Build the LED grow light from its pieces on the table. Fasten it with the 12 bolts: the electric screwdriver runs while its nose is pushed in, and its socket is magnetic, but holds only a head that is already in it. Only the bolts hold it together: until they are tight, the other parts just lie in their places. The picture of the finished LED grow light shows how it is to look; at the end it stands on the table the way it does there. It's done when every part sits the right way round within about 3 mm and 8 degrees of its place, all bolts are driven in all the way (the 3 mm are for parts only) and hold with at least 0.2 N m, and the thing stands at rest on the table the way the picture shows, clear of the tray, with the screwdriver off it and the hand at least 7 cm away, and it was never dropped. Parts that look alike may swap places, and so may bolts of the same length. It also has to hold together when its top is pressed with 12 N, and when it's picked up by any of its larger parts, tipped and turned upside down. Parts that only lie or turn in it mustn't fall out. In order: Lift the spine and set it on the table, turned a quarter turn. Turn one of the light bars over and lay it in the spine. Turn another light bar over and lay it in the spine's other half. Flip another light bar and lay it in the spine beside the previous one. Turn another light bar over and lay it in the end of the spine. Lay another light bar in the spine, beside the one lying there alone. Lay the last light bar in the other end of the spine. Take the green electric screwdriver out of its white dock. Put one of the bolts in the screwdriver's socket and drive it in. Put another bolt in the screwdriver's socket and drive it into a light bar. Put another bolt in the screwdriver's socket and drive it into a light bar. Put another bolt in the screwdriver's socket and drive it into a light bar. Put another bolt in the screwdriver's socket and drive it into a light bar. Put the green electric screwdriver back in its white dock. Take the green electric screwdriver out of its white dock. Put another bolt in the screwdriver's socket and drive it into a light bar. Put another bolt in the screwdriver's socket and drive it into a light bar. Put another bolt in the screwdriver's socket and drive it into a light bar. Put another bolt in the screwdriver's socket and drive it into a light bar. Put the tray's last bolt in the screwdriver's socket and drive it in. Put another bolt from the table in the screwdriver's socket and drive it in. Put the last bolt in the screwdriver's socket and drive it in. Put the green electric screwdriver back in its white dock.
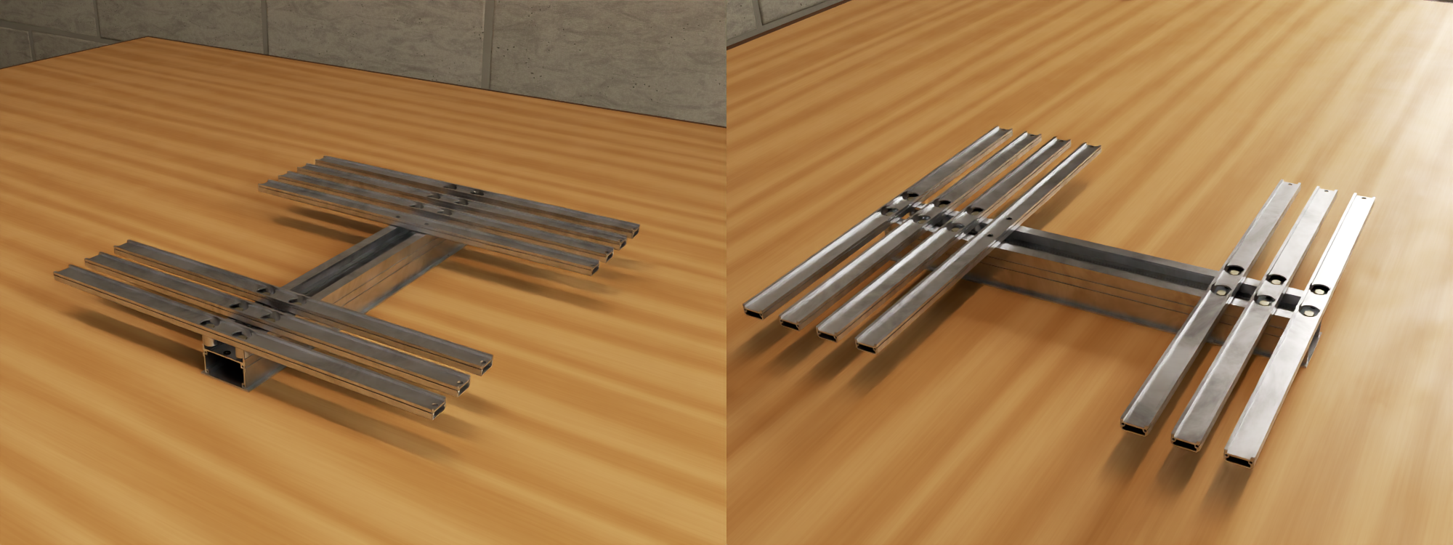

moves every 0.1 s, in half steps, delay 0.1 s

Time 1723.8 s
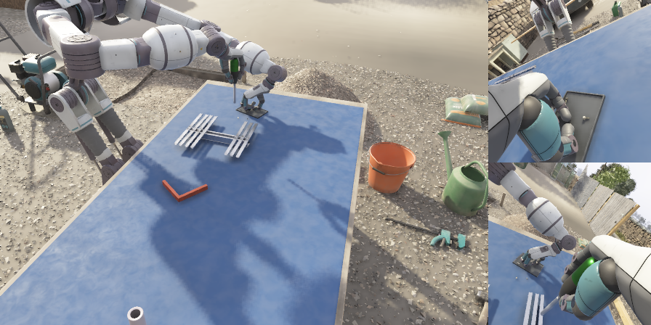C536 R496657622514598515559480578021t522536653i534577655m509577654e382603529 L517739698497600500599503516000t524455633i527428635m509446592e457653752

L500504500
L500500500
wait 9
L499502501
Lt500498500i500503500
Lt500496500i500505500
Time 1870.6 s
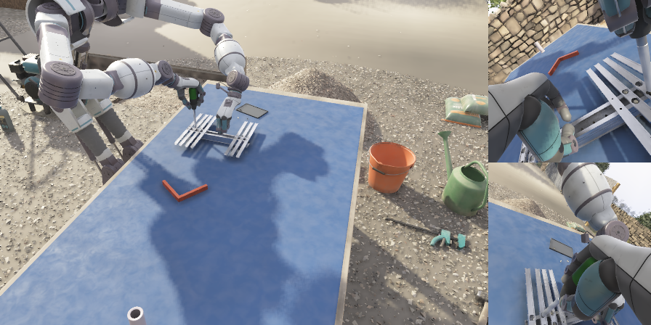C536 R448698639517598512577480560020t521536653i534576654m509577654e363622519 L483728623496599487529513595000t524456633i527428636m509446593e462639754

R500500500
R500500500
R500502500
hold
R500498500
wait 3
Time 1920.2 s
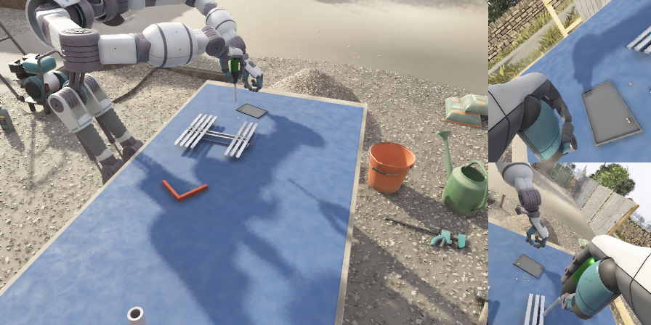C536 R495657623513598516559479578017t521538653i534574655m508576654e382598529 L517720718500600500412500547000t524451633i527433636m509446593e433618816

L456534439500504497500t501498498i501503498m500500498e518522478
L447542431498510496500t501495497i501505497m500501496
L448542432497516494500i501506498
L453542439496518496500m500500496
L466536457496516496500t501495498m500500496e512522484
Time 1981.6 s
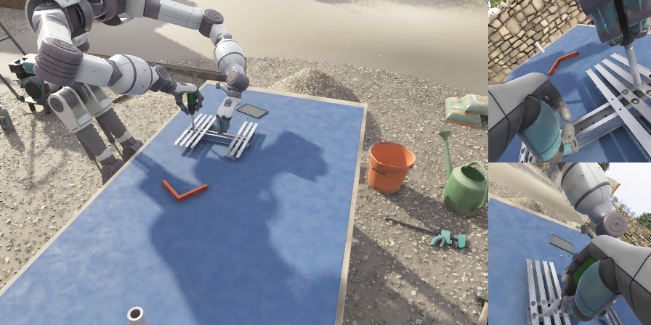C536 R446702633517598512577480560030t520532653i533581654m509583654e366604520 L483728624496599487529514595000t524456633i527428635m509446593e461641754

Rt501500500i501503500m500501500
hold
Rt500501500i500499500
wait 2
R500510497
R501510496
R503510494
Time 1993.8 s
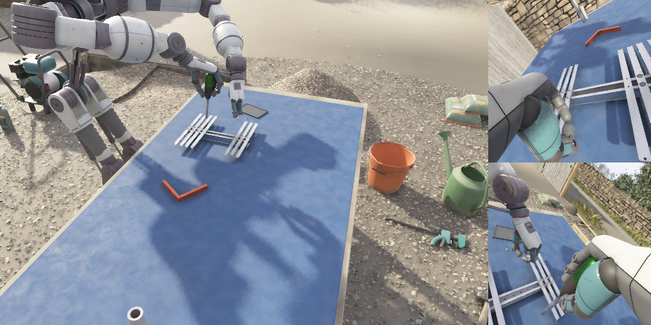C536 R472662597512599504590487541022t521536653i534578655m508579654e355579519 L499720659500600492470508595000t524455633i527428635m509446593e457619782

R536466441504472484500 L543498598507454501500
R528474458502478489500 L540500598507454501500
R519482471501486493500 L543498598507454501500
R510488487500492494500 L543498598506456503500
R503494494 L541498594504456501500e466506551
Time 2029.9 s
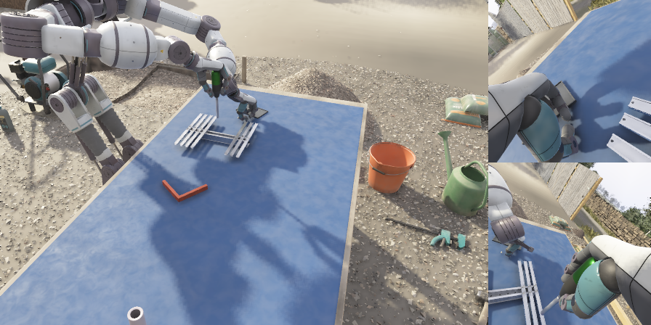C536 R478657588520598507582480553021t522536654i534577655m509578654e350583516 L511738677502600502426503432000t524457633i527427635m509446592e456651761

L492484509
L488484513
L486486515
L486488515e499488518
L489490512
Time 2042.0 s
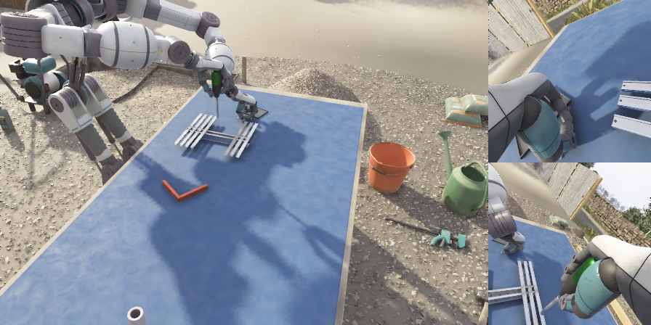C536 R478657588520598507582480553021t522536654i534577655m509578654e350584516 L511739677503600502412504452000t524451633i528435635m509445583e455648768

L500490500
L500488500
L500492500
hold
hold
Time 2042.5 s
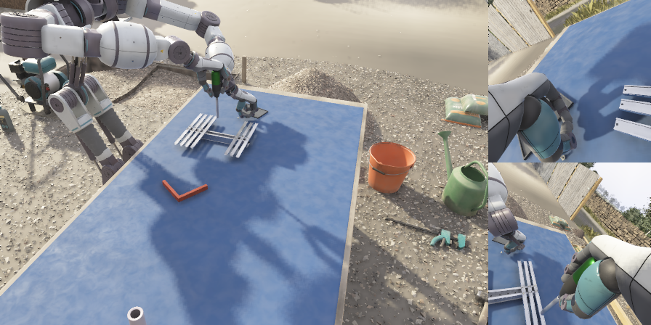C536 R478657588520598507582480553021t522536654i534577655m509578654e350584516 L511737677503600502412504452000t524450633i528435635m509446584e455647768

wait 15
L500496500
L500492500
L500482500
L500474500500502500500
L500464500500508500500
L500460500500518500500e502470524
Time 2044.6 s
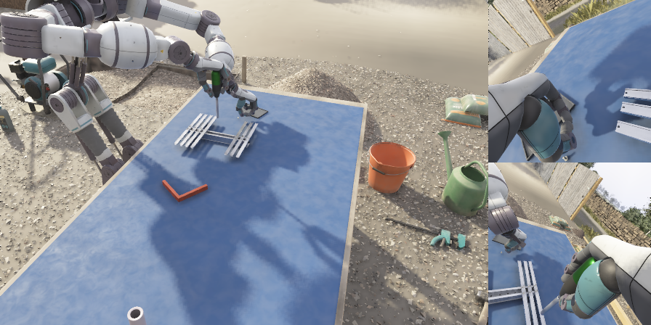C536 R478657588520598507582480553021t522536654i534577655m509578654e350584516 L511733677503600502412504453000t524450633i528435635m509446584e455645770

R502498504500498500500i496485495 L500458500500532500500
R505496510500496500500 L501462499500542503500
R509496522500490500500i497485495 L500466497500552503500e489460550
R515496533500482500500 L500470497500558503500
R523496549500474500500t503528491 L501470499497562503500t501498499
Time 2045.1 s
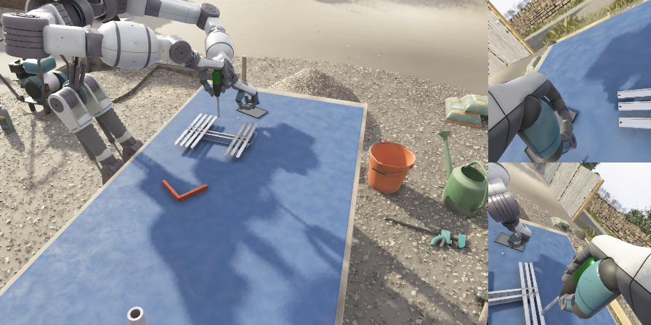C536 R479657591519598508579479557021t522536654i533578655m509578654e354584517 L511723676503600502401503485000t524450633i528435635m509446584e454635780

R529496560500468500500 L501474499497564503500e483462556
R533494570500464500500 L504472498497564503500
R535492574500462500500e576528527 L503472497499564501500
R536492575500462500500 L501470496501560499500e488462533
R533492575500462500500t502527491 L498472496504554490500
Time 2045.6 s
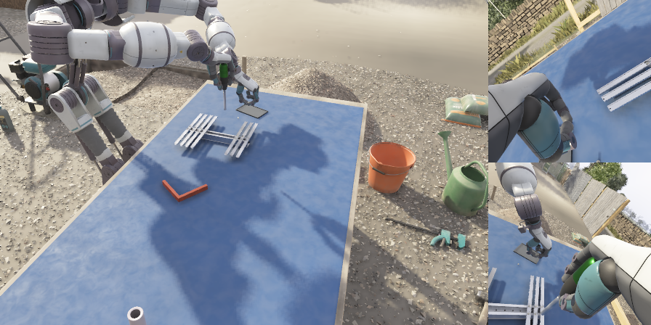C536 R487656608516598513559480578021t522536654i533578655m509578654e371591523 L512717675502600501408502539000t524451633i528435635m509446584e451627791

R535490577501462499500 L498470496508546480500
R533498575501462501500 L491482497512540470500
R535496574501462501500e584528554 L491480495514532459500e491502516
R536490575500462500500 L493478496514526450500
R536492575500462500500e584518568 L490482496515524446500t501497499i501503498
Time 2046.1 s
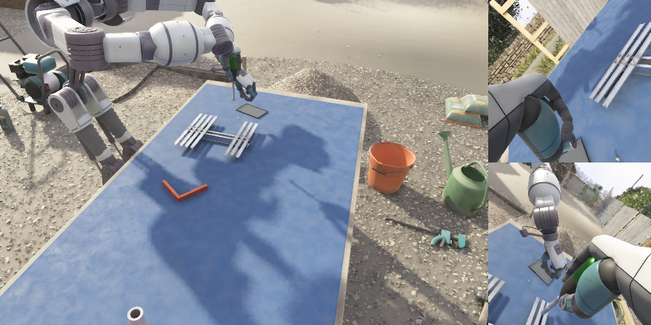C536 R496655627510598518530479593021t522536654i533578655m509578654e392598536 L512710674528596507430516569000t524451633i528435635m509446584e448624795

R535492574500462500500 L489486498517524444500
R535490574500462500500e582514580 L491484497518524443500
R535494574500462500500 L491488497518524443500
R535496577500466500500e576508591 L493488499518522443500e486530509
R531498581500470500500 L494488500518522443500
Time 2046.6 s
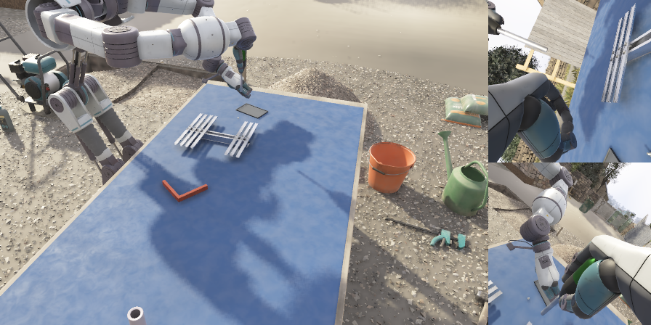C536 R505653648503598521494479598021t522536654i533578655m509578654e412603556 L511704674574566509461532586000t524450633i528435635m509446584e445632798

R525502587499476499500 L494488500515524443500
R520510587499484499500e551506581 L494492500517524444500e486526509
R515512580499492499500 L497492500514520450500
R509516569 L500492500513518457500
R504520548500500500500e518508533 L497498500509514470500
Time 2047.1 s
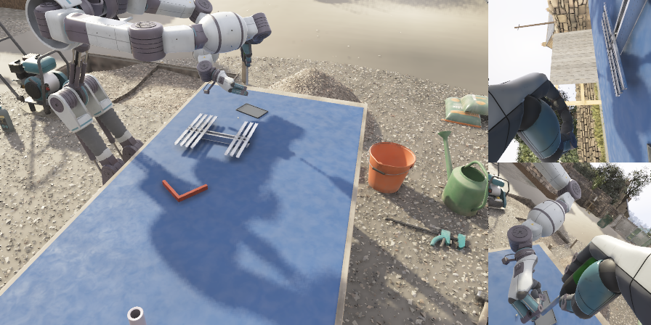C536 R510655667500598521481480596021t522536654i533577655m509578654e424605575 L512700673595530501490531594000t524450633i528435635m509445584e441637800

R501518531 L499498499506508479500
R500512514 L501498499502504489500
R499512507 L499500499
R500504500
hold
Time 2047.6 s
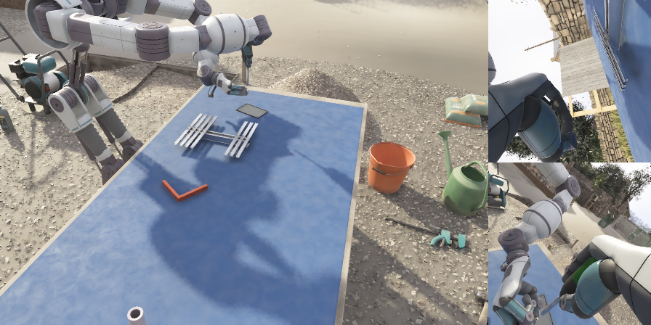C536 R510660673500598521482479596021t522536654i533577655m509578654e425607578 L511699673598518496499528596000t524450633i528435635m509445584e441639800

hold
hold
hold
hold
hold
L500500500
R500498500
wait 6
Rt501527491i498486495
hold
hold
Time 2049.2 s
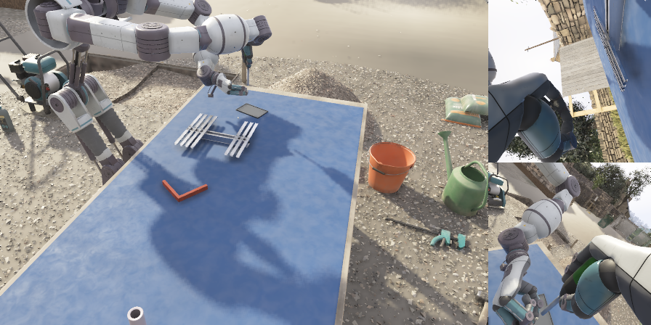C536 R510660673500598521482479596021t521536654i534577655m509578654e425607578 L511699673598518496499528596000t524450633i528435635m509445584e441639800

Ri497486495
hold
hold
Rt502528491
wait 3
R499500499
R499504499
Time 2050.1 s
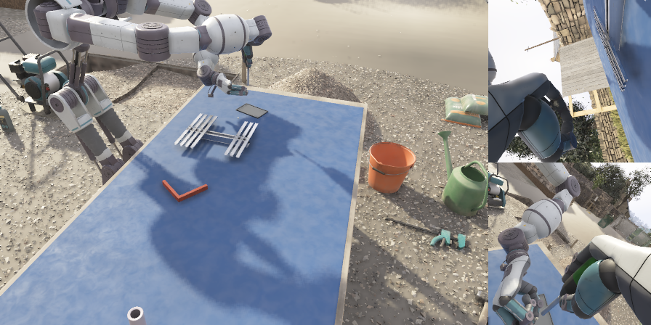C536 R510660673500598521482479596021t521536654i533577655m509578654e425607578 L511699673598518496499528596000t524450633i528435635m509445584e441639800

R499510499
R500516497499498501500
R498520496
R497520497
R499514499499500499500
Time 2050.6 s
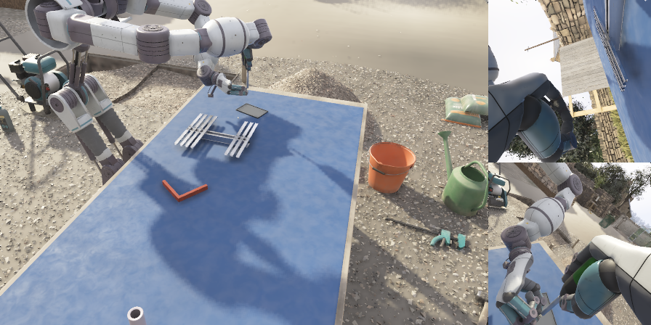C536 R510664672499598520481480596021t521536654i533577655m509578654e425610578 L511699673598518496499528596000t524450633i528435635m509445584e441639800

R499506499
R500502500
hold
hold
hold
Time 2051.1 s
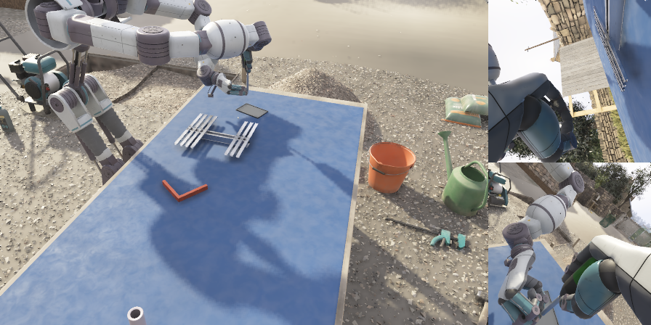C536 R510666672500598520481480596021t521536654i533577655m509578654e425610578 L511699673598518496499528596000t524450633i528435635m509445584e441639800

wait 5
Re501492499
hold
hold
R499498501
hold
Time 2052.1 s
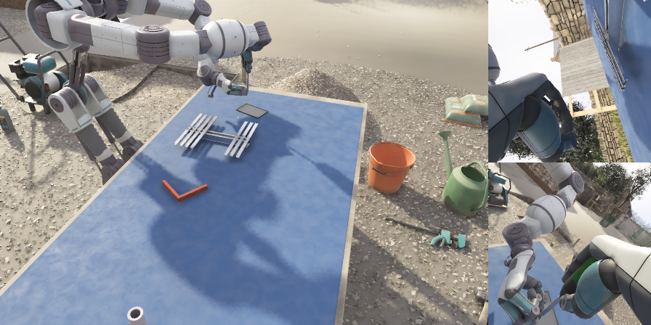C536 R510665672500598520481480596021t521536654i533577655m509578654e425609578 L511699673598518496499528596000t524450633i528435635m509445584e441639800

hold
R500500500
R501500501
hold
hold
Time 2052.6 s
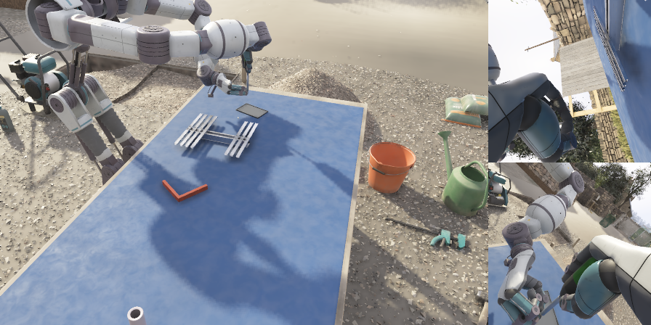C536 R510666672500598520481480596021t521536654i533577655m509578654e426610578 L511699673598518496499528596000t524450633i528435635m509445584e441639800

hold
R500500500
hold
R499502501
hold
Li500504498
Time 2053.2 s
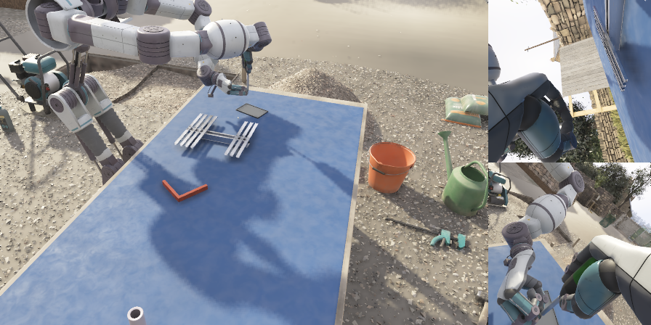C536 R510667673500598520481480596021t521536654i533577655m509578654e426610578 L511699673598518496499528596000t524450633i528435635m509445584e441639800

R500498500
R500500500
hold
R500498500 Li501503498
hold
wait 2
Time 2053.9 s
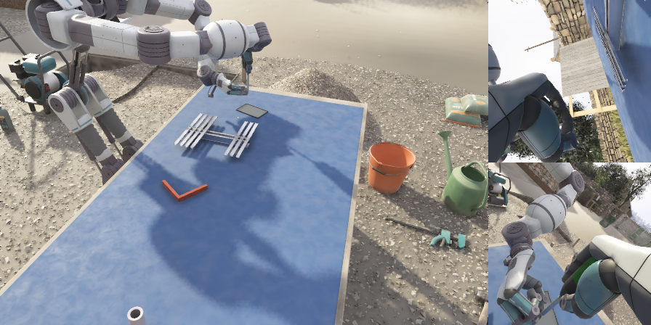C536 R510667673500598520481480596021t521536654i533577655m509578654e426610578 L511699673598518496499528596000t525450633i528435635m509445584e441639800

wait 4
Rt503528491
hold
Re499510499
Re497528497
Re497546500
Re496552502
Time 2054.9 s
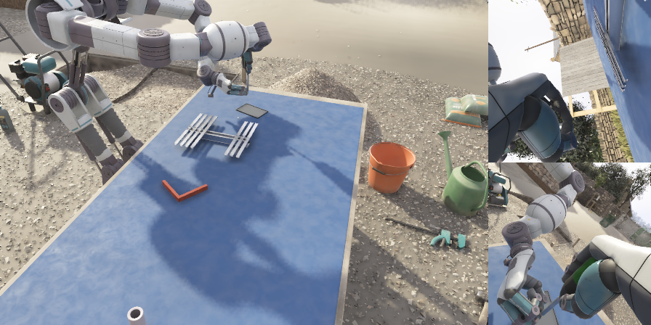C536 R510667673500598520481480596021t521536654i533577655m509578654e425615578 L511699673598518496499528596000t525450633i528435635m509445584e441639800

Re495552506
Re496554510
R499498501e496554513
Re496542510
R499500501
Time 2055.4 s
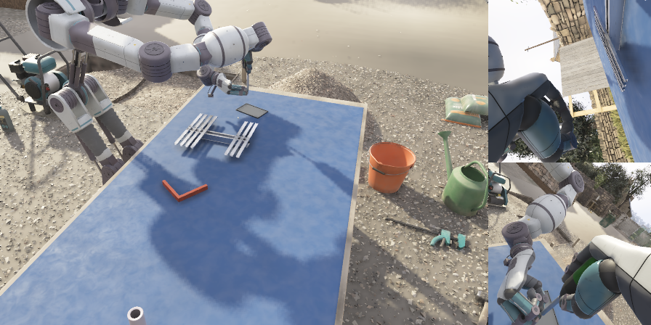C536 R510667672500598520481480596021t521536654i533577655m509578654e425628580 L511699673598518496499528596000t525450633i528435635m509445584e441639800

R500498500500508500500 L500498500
R497498500500520500500
R497500500500528500500
R497498500500532500500
R497498500501534499500
